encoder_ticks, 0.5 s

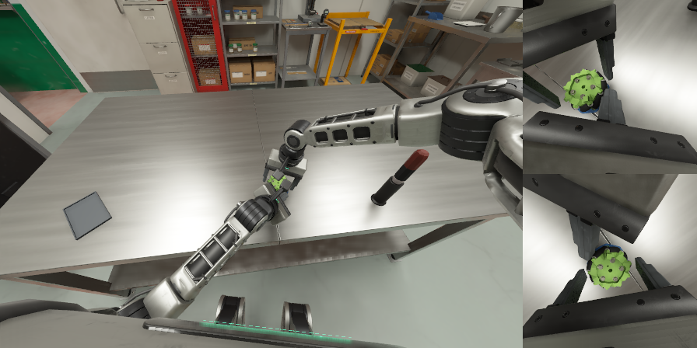R joints 89 13 -120 77 100 -51 -110, 483 -21 39, 3 17 -99, 17 97 17, 87. L joints 2 4 -39 103 -5 -50 161, 440 -40 21, 69 -41 -60, -70 -59 -40, 0. Torso joints 406. Base. Head 5 50. Camera 116 7 515, 64 6 -77, 9 -100 0
3057,2193,687,2922,3184,1466,800,87,2075,2088,1601,3219,1989,1478,3883,0,406,0,0,2048,2105,2618

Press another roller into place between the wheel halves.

3058,2183,684,2921,3176,1470,850,87,2078,2087,1601,3213,1992,1481,3883,1,406,0,0,2048,2105,2617
